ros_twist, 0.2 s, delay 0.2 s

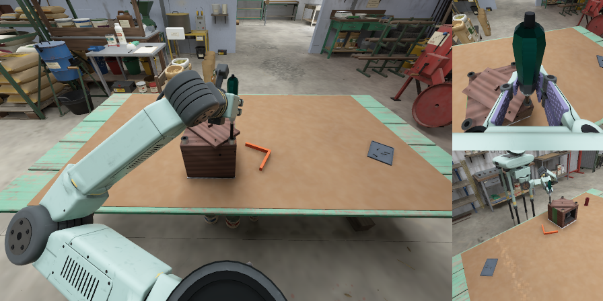R 705 -17 328, 82 -30 -49, -34 -94 1, 28. Base. Head 0 43. Camera 240 0 581, 73 0 -68, 0 -100 0

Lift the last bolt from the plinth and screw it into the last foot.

twist: {linear: {x: 0.002, y: 0.123, z: 0.017}, angular: {x: 0.00, y: 0.00, z: 0.00}}
gripper: {position: 0.000}
cmd_vel: {linear: {x: 0.000, y: 0.000}, angular: {z: 0.00}}
head: {pan: 0.00, tilt: 0.00}
